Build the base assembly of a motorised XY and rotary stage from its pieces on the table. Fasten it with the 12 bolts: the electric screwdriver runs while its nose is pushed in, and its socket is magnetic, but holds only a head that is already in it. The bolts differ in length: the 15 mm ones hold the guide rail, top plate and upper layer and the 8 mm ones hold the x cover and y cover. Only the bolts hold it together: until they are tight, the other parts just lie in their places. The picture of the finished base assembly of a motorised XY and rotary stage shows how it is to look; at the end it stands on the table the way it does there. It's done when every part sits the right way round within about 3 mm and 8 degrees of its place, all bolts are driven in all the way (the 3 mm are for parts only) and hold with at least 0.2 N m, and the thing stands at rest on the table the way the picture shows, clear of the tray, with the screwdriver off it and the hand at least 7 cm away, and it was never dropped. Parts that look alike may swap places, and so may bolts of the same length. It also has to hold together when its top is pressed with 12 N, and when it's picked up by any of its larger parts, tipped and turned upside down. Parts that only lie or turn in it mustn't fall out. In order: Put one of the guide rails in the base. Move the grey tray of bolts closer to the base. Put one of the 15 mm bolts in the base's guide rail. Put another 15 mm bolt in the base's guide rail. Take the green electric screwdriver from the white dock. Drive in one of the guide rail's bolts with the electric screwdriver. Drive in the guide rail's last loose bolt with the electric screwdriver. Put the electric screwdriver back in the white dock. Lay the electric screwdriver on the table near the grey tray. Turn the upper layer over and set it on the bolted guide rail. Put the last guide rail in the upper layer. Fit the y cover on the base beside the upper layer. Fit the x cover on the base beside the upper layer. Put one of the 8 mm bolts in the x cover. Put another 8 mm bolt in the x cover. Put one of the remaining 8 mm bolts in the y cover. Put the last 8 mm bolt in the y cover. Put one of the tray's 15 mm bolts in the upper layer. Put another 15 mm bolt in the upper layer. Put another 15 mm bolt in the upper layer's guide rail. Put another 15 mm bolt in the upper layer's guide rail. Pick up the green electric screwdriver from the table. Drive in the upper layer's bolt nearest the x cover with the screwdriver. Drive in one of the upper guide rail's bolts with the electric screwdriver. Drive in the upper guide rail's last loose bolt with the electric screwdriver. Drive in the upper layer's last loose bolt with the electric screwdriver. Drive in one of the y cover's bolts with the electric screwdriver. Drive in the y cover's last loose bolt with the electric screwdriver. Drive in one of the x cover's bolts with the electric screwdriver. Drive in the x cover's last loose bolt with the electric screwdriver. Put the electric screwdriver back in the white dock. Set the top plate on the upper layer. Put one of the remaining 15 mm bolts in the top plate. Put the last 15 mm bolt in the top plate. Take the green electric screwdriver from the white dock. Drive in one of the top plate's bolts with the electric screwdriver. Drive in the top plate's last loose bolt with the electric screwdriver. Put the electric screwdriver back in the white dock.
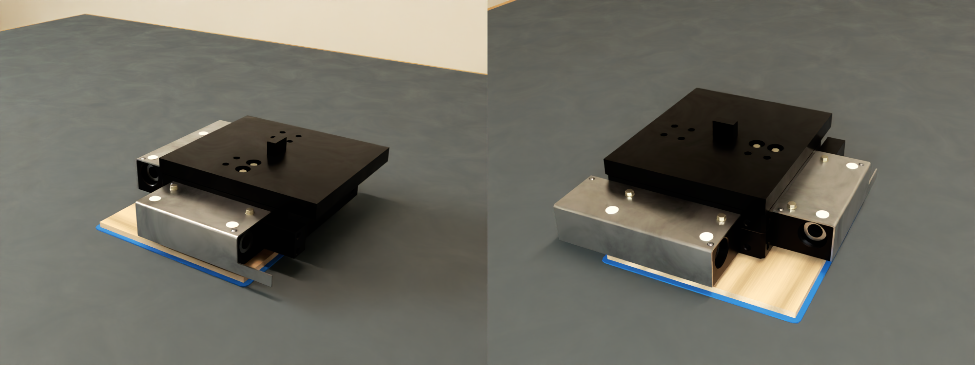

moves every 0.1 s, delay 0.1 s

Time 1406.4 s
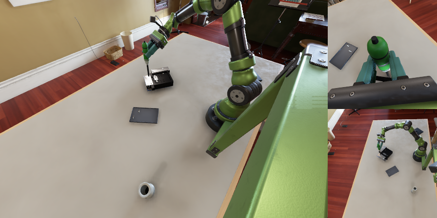C554 R475586406430557456447500585031e550520371

hold
hold
hold
hold
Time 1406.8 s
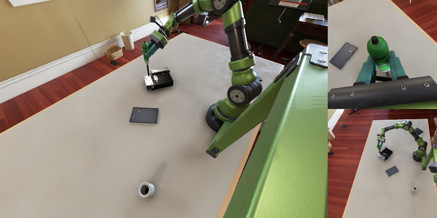C554 R475586406430557456447500585031e550520371

hold
hold
hold
hold
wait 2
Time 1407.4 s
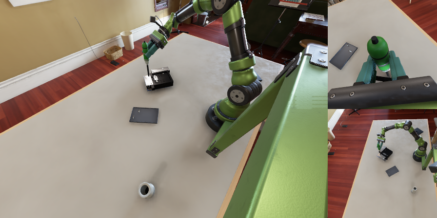C554 R475586406430557456447500585031e550520371

hold
hold
hold
hold
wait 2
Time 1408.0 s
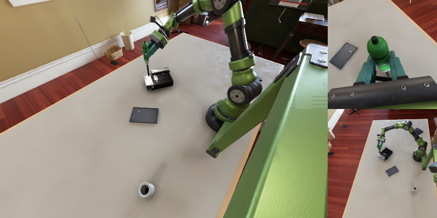C554 R475586406430557456447500585031e550520371

hold
hold
hold
hold
